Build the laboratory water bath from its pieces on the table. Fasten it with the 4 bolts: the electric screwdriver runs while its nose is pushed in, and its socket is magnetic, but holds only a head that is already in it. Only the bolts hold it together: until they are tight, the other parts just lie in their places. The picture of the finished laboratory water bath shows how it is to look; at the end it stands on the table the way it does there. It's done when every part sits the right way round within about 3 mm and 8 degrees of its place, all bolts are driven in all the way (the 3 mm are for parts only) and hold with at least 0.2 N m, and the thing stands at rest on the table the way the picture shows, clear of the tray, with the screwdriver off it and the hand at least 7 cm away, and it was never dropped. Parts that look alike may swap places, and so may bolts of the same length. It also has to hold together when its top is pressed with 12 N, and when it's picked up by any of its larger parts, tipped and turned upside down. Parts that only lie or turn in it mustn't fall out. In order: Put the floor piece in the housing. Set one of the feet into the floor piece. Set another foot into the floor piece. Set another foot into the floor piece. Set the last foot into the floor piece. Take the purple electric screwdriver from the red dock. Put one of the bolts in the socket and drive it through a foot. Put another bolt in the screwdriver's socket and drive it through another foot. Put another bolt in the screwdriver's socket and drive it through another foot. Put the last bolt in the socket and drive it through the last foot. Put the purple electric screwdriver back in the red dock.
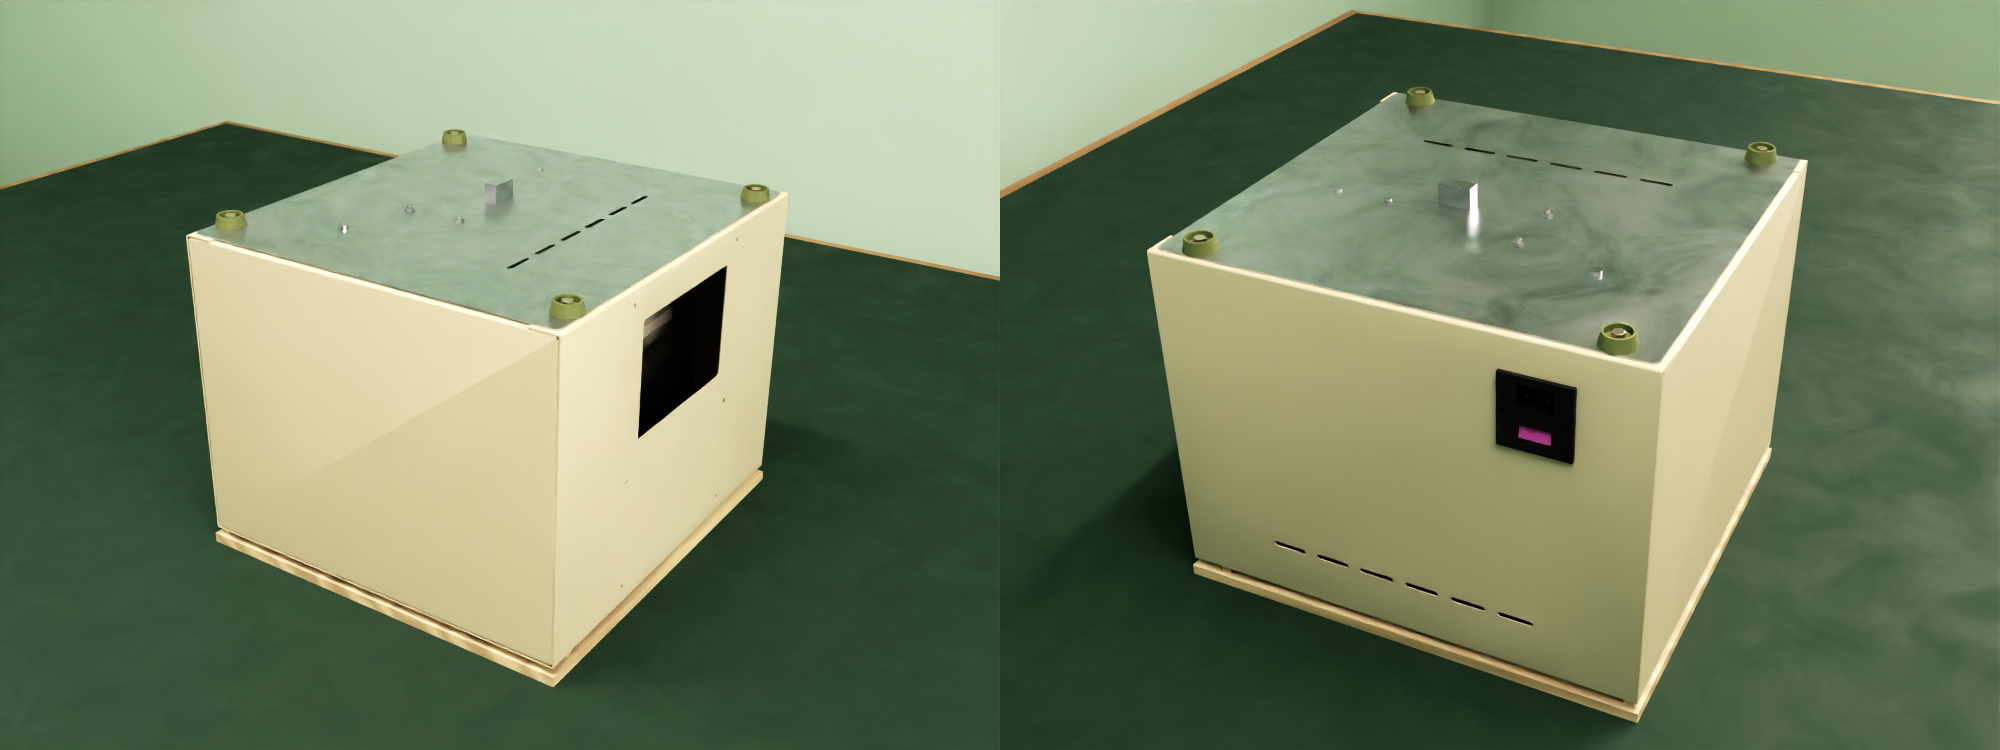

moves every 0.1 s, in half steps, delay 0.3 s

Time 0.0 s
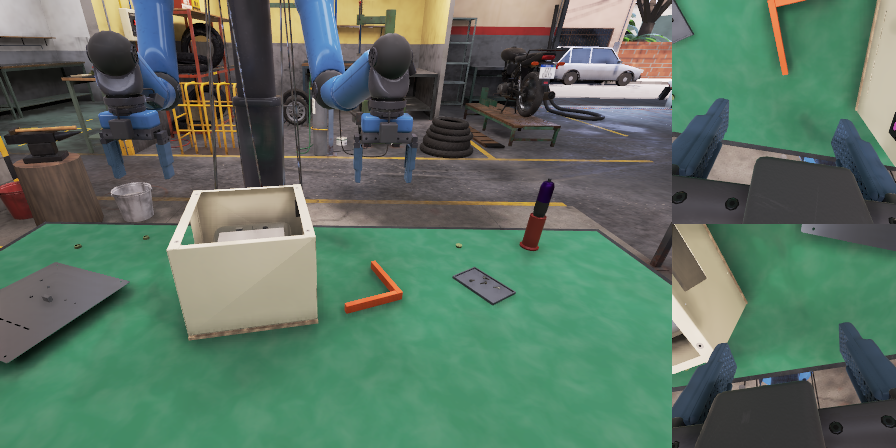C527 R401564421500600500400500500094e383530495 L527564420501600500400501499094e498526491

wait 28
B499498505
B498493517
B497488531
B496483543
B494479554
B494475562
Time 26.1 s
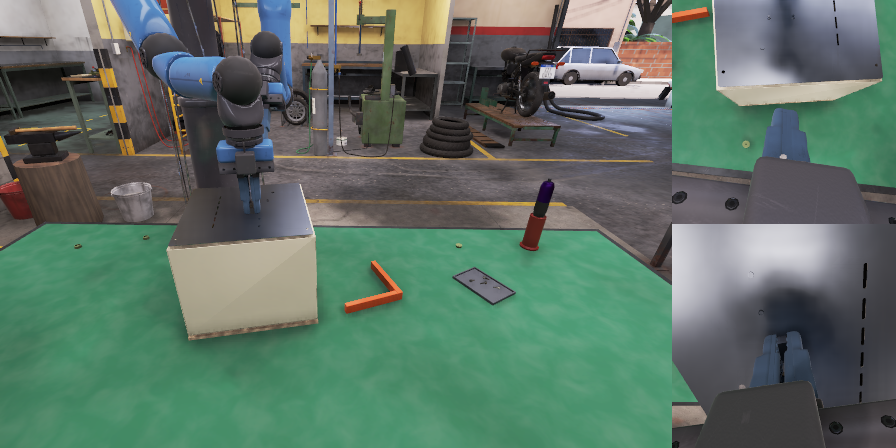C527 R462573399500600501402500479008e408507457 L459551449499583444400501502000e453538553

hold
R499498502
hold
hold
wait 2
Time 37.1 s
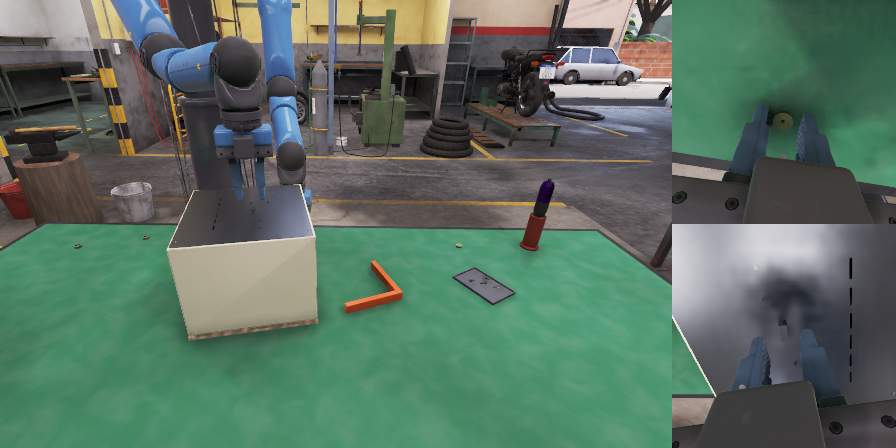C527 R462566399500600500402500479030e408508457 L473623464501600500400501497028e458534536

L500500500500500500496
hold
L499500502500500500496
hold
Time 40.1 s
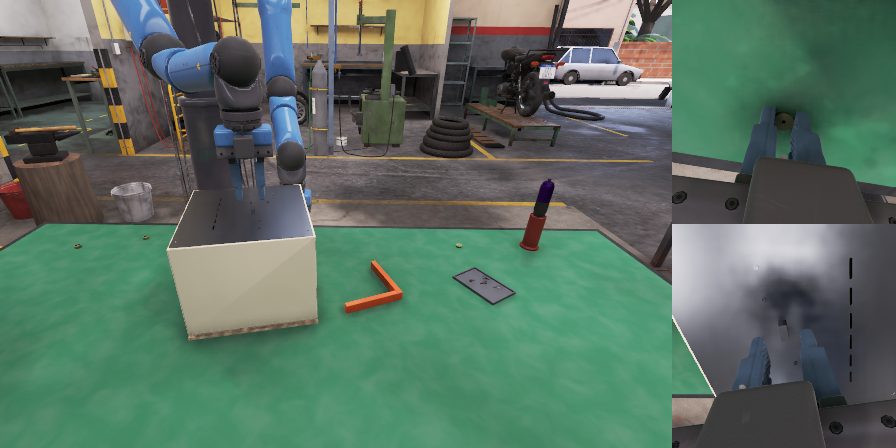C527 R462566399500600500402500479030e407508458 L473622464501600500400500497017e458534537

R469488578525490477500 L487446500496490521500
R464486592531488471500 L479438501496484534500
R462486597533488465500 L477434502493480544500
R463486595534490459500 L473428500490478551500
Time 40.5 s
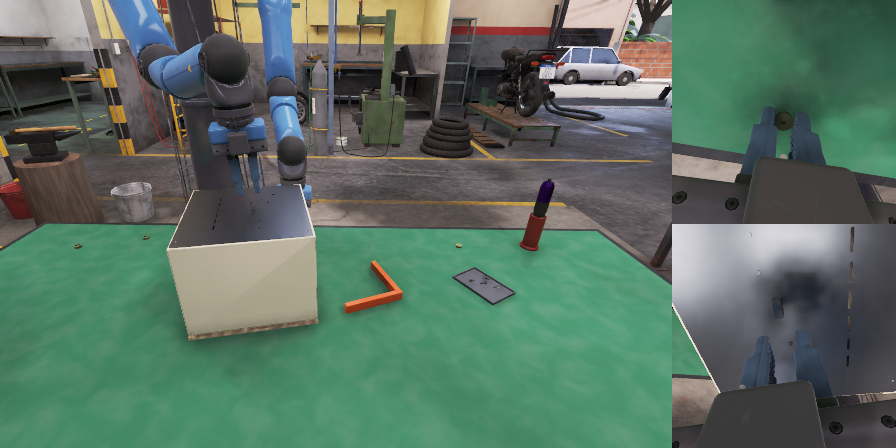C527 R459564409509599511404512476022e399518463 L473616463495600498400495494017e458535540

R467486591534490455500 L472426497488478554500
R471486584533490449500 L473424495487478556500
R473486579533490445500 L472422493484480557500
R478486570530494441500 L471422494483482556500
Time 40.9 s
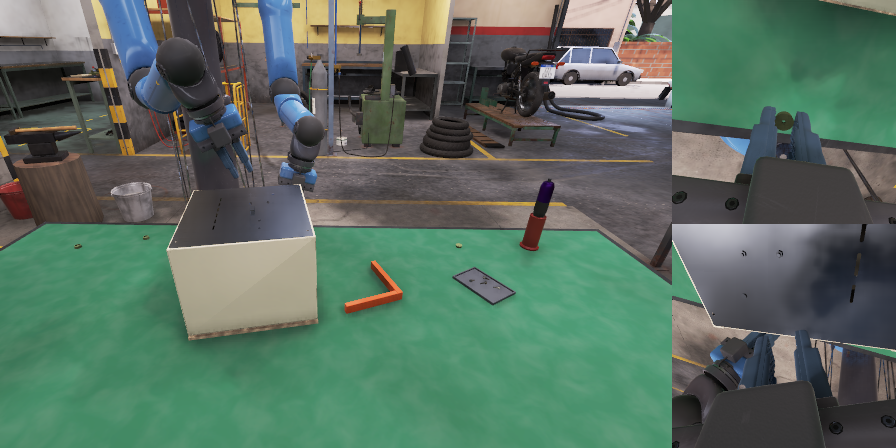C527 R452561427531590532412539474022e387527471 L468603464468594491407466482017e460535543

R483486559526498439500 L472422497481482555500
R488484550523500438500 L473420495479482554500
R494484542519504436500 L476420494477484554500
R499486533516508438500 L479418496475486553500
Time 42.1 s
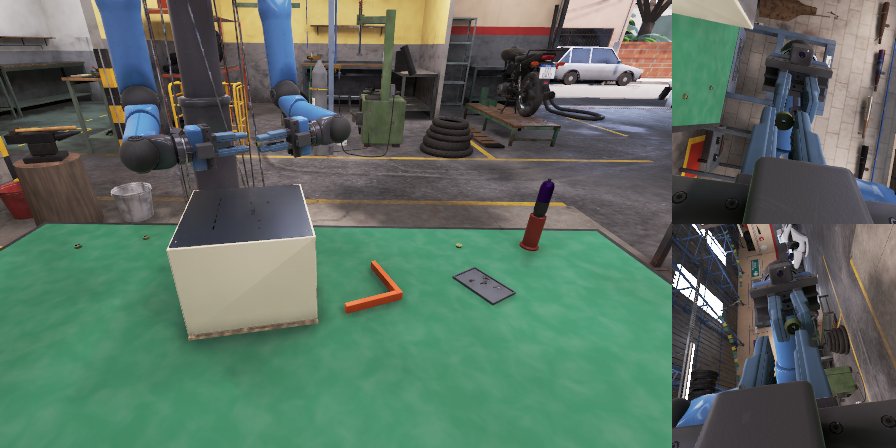C527 R448553459585499553500600501022e365538498 L453555462415503447497400499017e457538557

hold
hold
hold
hold
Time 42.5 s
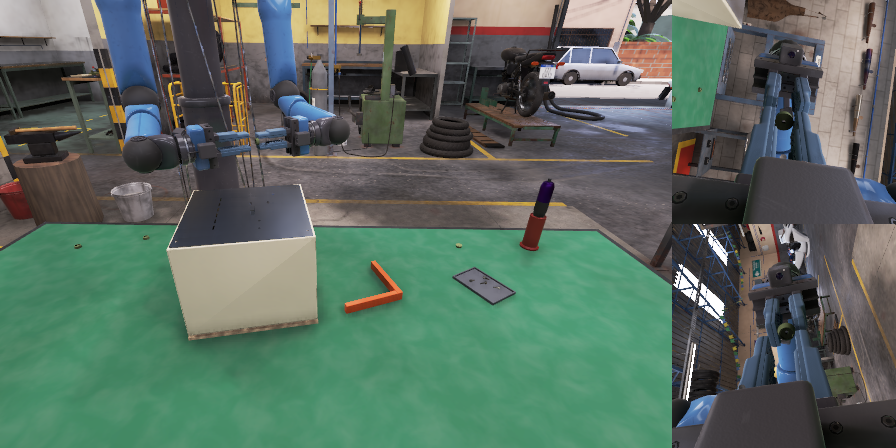C527 R448553459585500553500600501022e365538499 L453554462416501446499400500017e457538557

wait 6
R504500502
R508502502
R513502505
R516502508
R515502510
R513502509
R511500505
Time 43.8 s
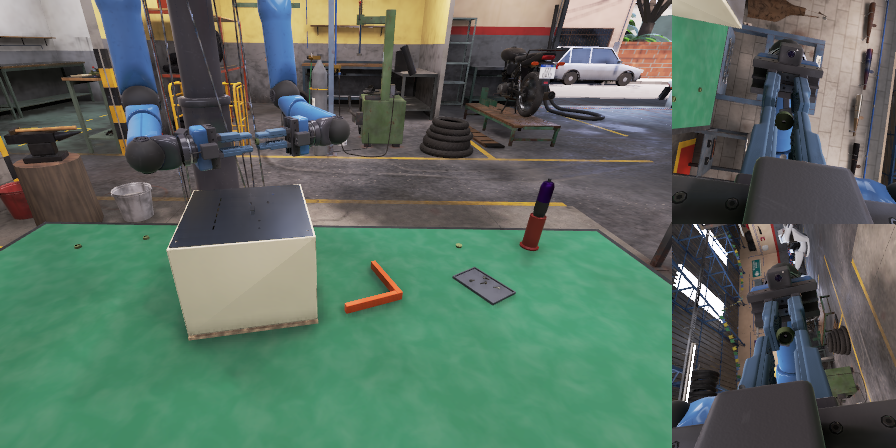C527 R450554460585500553500600501022e365538498 L453554462416501446499400500017e457538557

R505498503
hold
R502500501
R502500501498500499496
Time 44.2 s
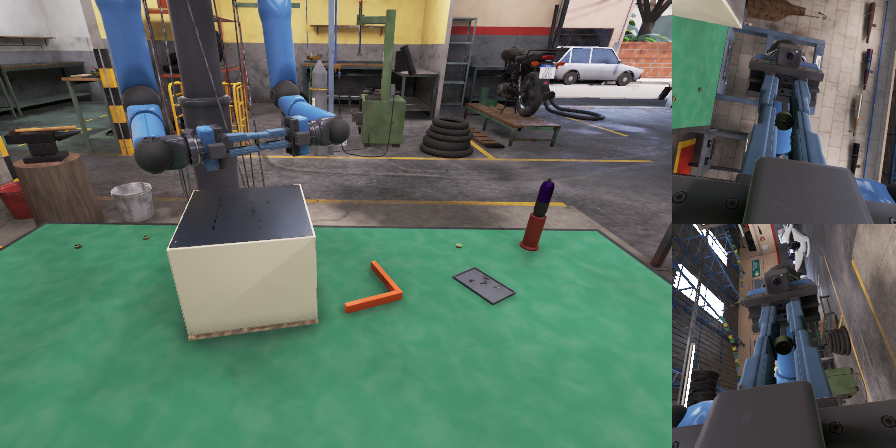C527 R453554461585500553500600501022e366538499 L453554462416501446499400500017e457538557

hold
hold
R501500503500500500496
hold
hold
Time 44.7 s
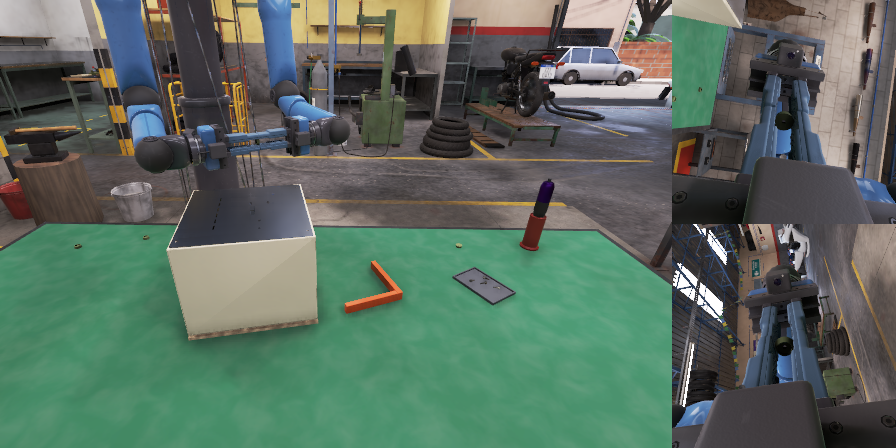C527 R453554461585500553501600500018e366538499 L453554462416501446499400500017e457538557

R502500501502500501496
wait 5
L498500499500500500514
L498500499500500500511
hold
hold
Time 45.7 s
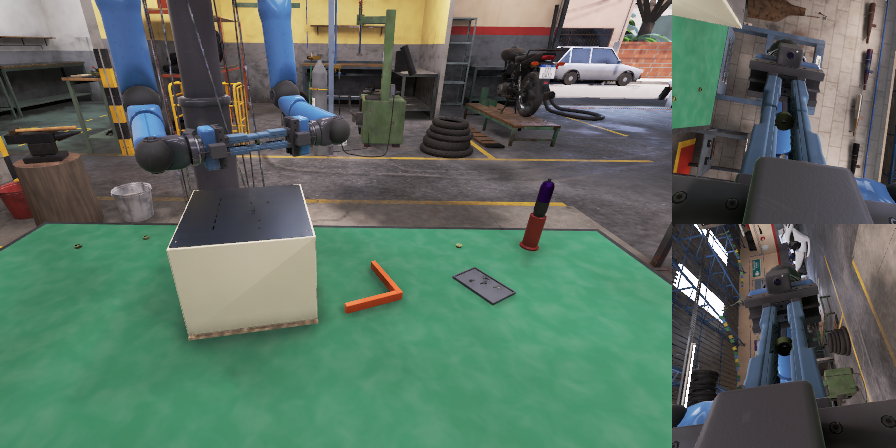C527 R453554461585499553500600501016e366538498 L453554462416501446499400500017e457538557

hold
L501498503
L504498505
R499498502 L507500508
L509500509
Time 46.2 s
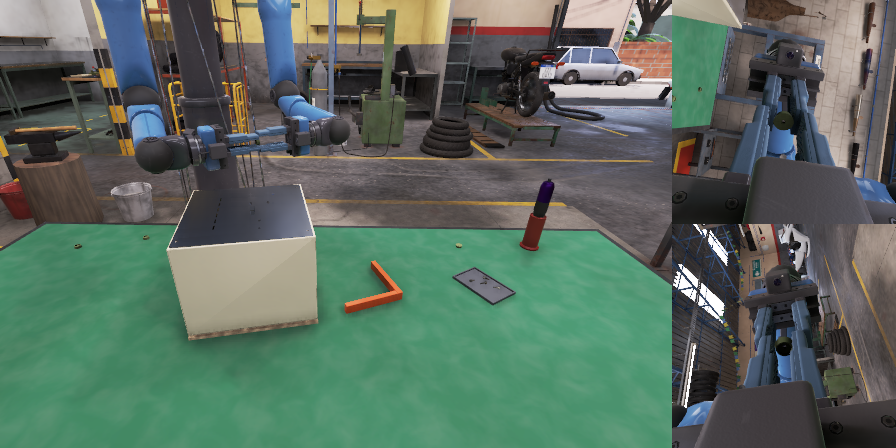C527 R453554461585499553500600501016e366538498 L453554462416501446499400500028e457538557

L508500506
L507500504
hold
hold
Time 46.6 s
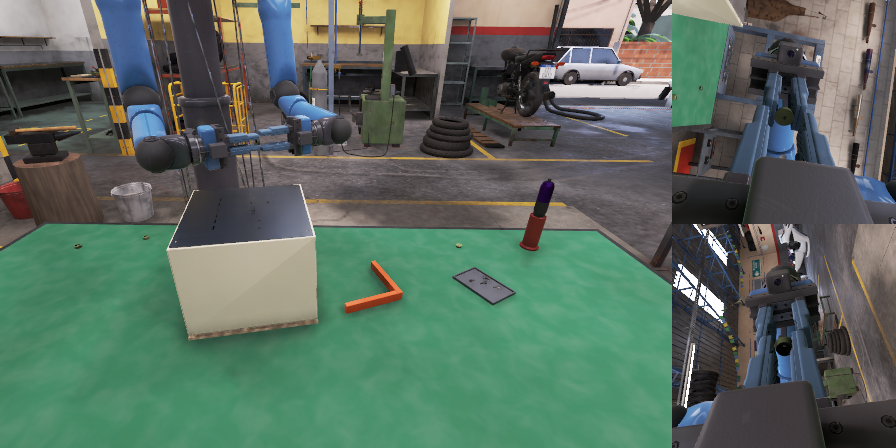C527 R453554462585500553500600501016e366538499 L454554463416501446499400500028e457538558

R500500500
hold
hold
hold
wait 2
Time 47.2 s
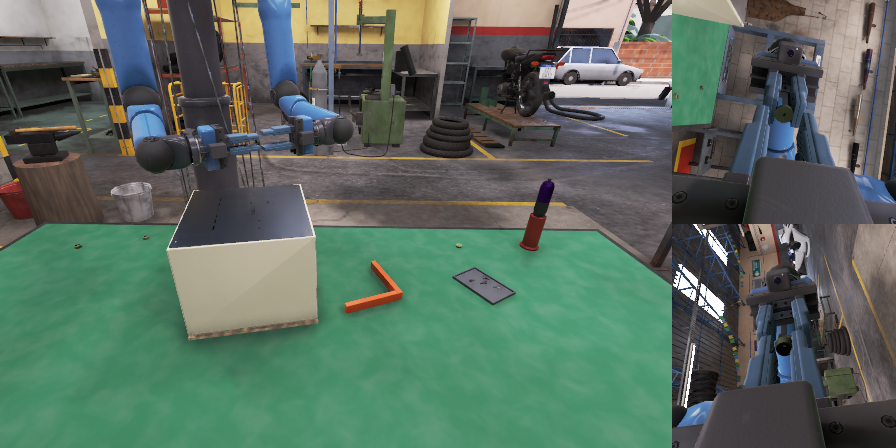C527 R453554462585499553500600501016e366538499 L455554464416501446499400500028e458538557

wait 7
R498500499497498501500
R494500495495496504500 L501500503
R492502489493494510500 L503500504
R495506484484488519500 L504500502
R500508478477482528500 L504500502
R509510473470476536500 L505500503
R518512473463474542500 L505500503
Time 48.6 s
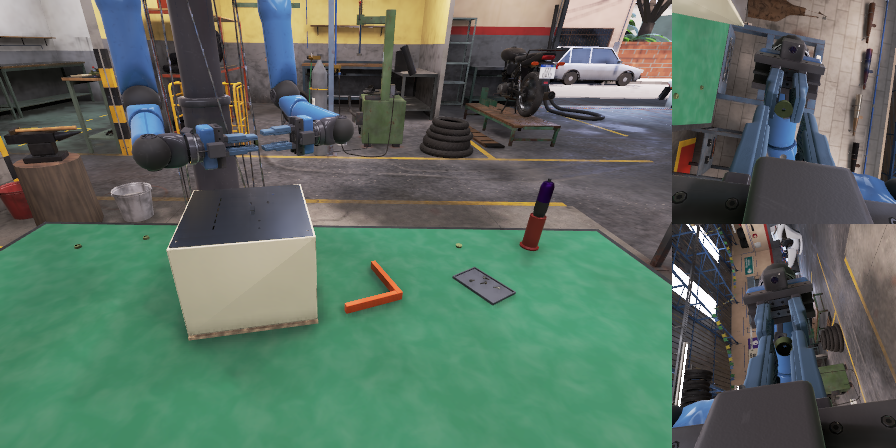C527 R452554460583504556497600497016e366538497 L456554464416501446499400500028e458538558

R523510472460476543500 L507498504
R528508472459478542500 L506498505
R534506473457480541500 L504498505
R540506471455482540500 L504500505
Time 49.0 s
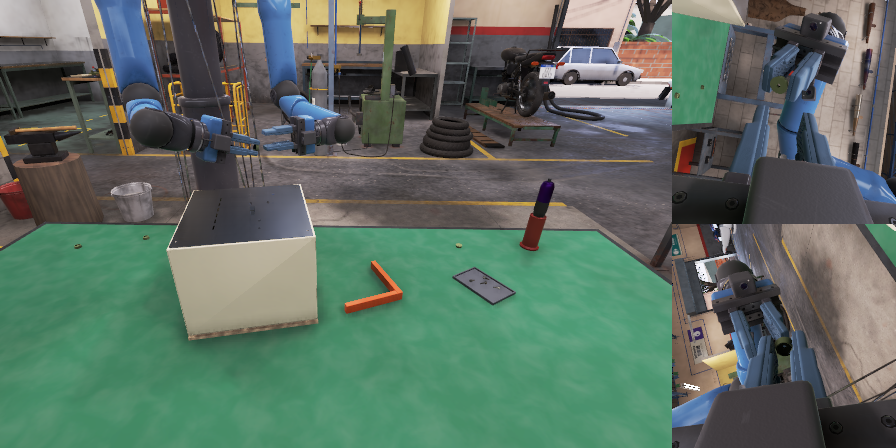C527 R454557454564543564471590469016e376534483 L457554465416501446499400500028e458538558

R544506466453486539500 L506500505
R549504462450488537500 L504500505
R554504460449488535500 L505500503
R558502460451492531500 L504500505
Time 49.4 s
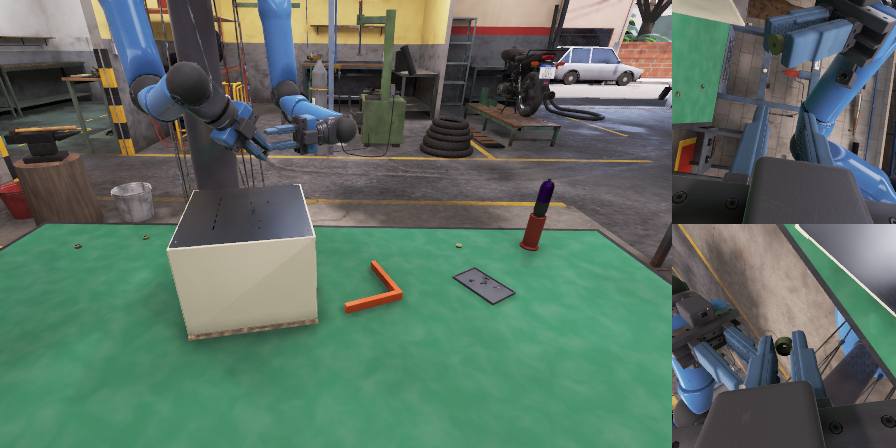C527 R461559448540575554455567441016e387529477 L458554465416501446499400500028e458538558

R558502460452494527500
R549500465460496522500 L501500503
R533498474470498514500 L502500501
R519498485483500507500
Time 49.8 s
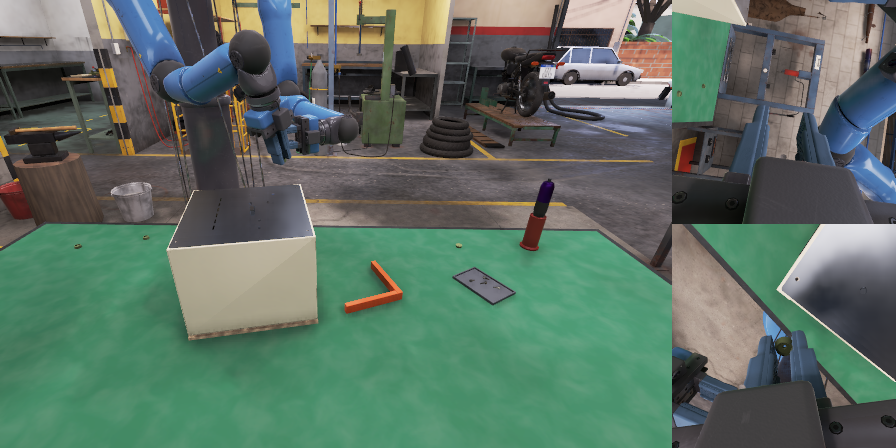C527 R473560440513596523448527419016e404520474 L459554466416501446499400500028e458538558

R505500494
R499500497498500499500
hold
R500500500
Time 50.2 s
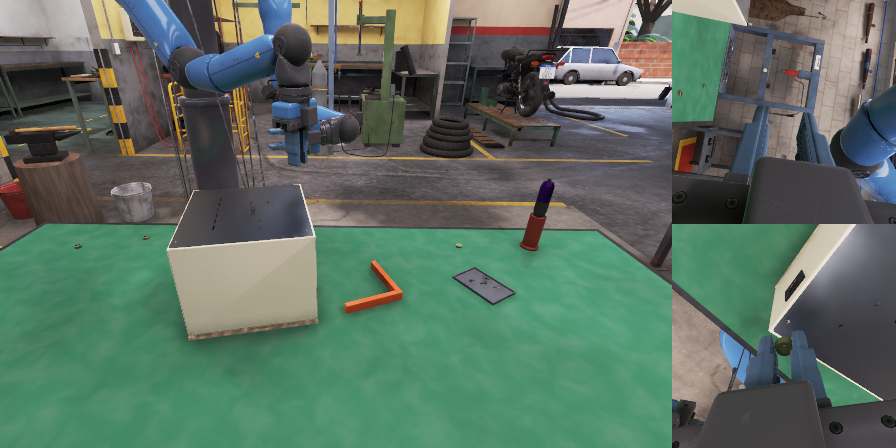C527 R482559434500600501448500415016e414513475 L460554466416501446499400500028e458538557

hold
hold
hold
hold
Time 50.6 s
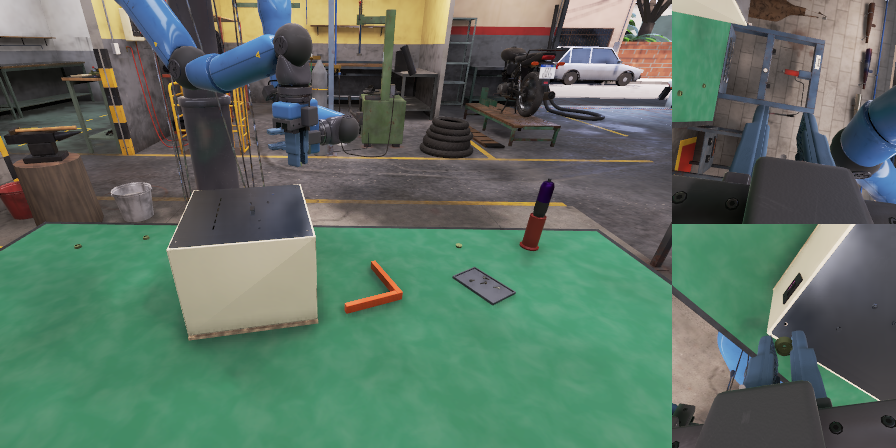C527 R481560433500600500448500415016e414514475 L459554466416501446499400500028e458538557

hold
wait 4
R499502502
R497508501
R496518500
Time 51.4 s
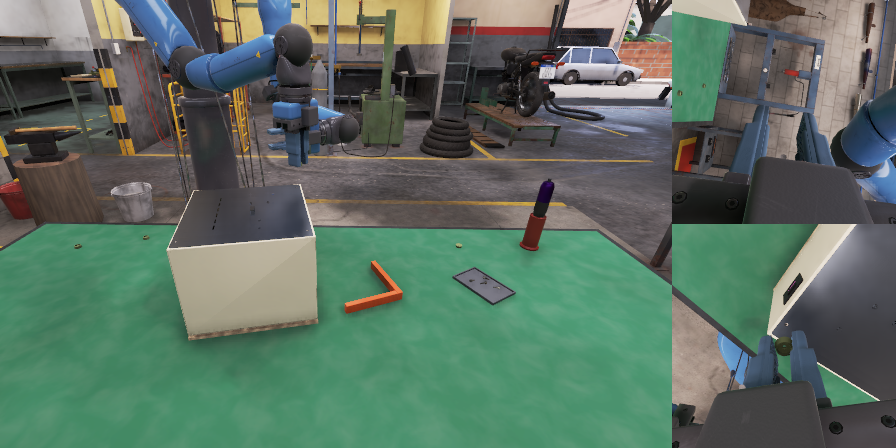C527 R481560433500600500448500415016e414514475 L459554466416501446499400500028e458538557

R495532502
R494540504
R494540504
R495536502
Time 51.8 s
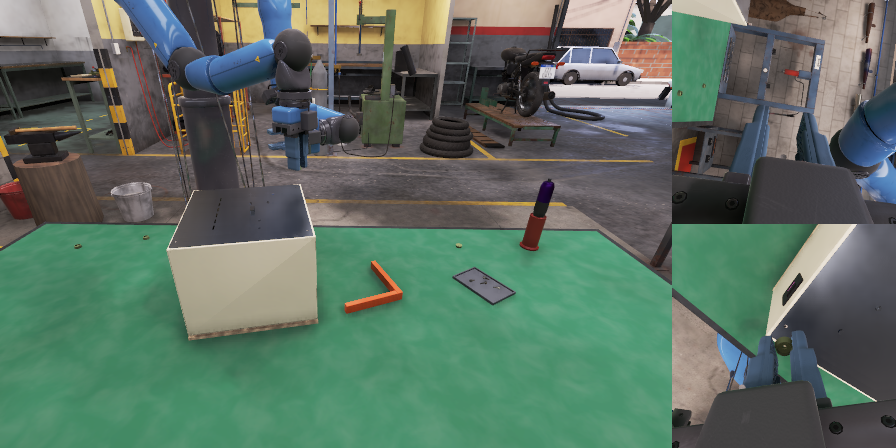C527 R481563434500600500448500415016e413514475 L459554466416501446499400500028e458538557

R498526499
R500516500
R500508500
R500504500
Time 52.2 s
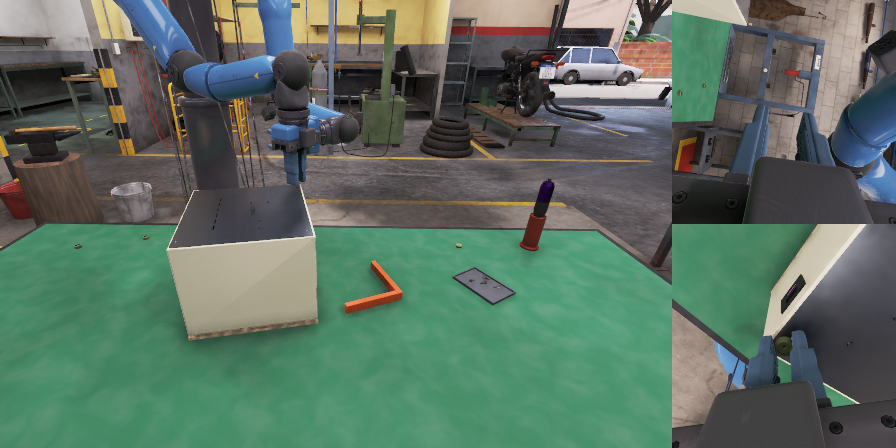C527 R480571434500600501448500415016e412516476 L459554466416501446499400500028e458538557

R500502500
hold
hold
hold
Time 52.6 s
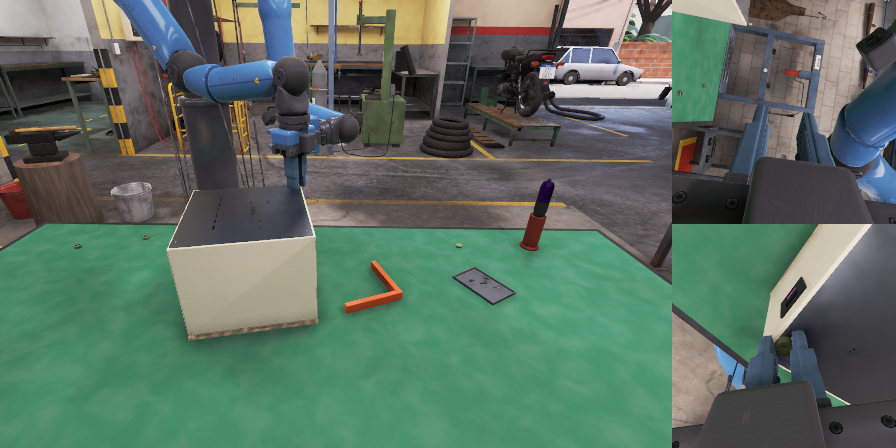C527 R480573434500600500448500415016e412516476 L459554466416501446499400500028e458538557

hold
R500500500500500500515
R500500500500500500510
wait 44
R500496500
R500488500
R496478500500502500508
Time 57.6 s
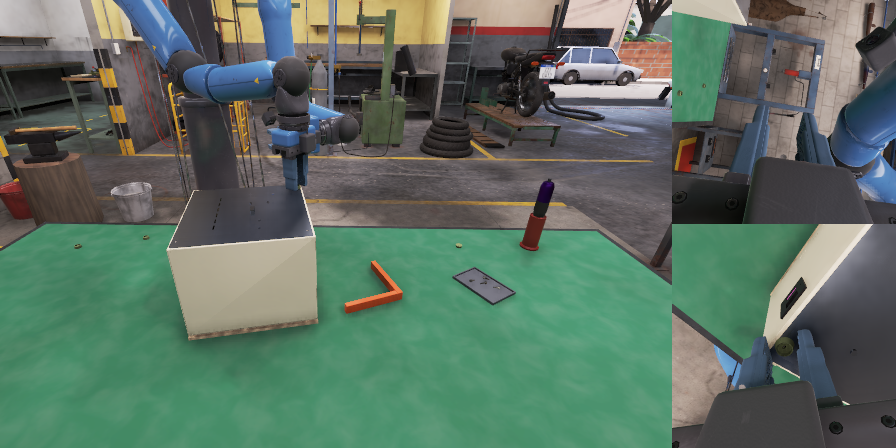C527 R480573434500600500448500415026e412516476 L459554466416501446499400500028e458538557

R484468501500506500500
R468464502500512500500
R444468500500520500500
R421476500500526500500
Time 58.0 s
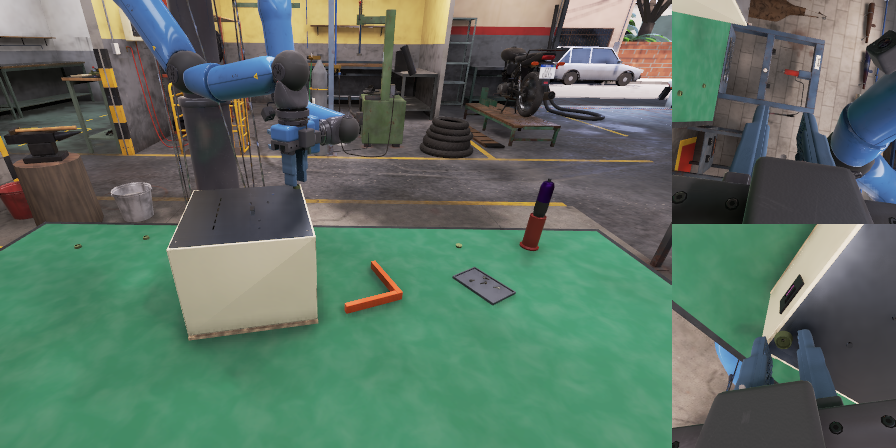C527 R478569434500600500446500416026e411517476 L460554466416501446499400500028e458538557

R405486501498528499500
R401494501497530496500
R401502501496528494500
R403506500496526495500
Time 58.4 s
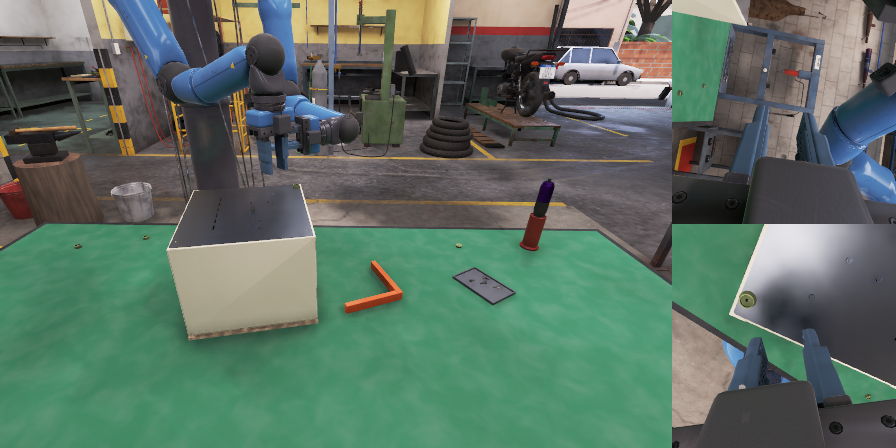C527 R463563434501600499432500427034e399525480 L460554466416501446499400500028e458538557

R404508498497526496500
R405508497497524496500
R405512497498522499500
R404516498499520502500
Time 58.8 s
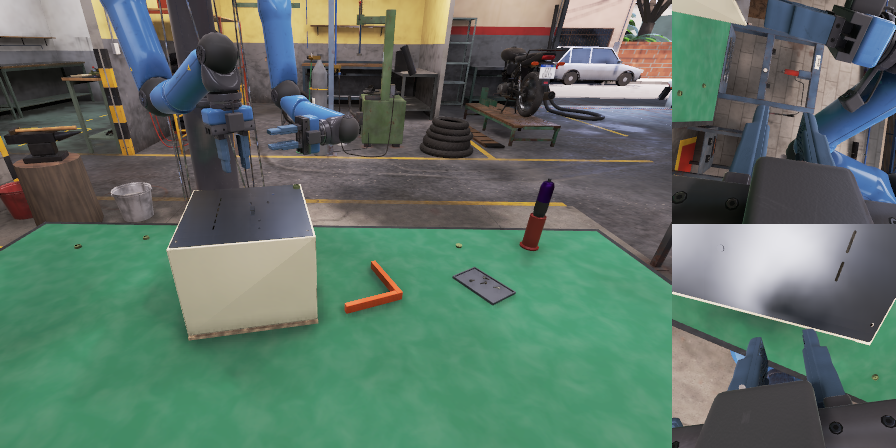C527 R444564434505600496419502441034e386532485 L459554466416501446499400500028e458538557

R402518499501520503500
R402518499503520504500
R402518499503518504500
R403520500504518505500
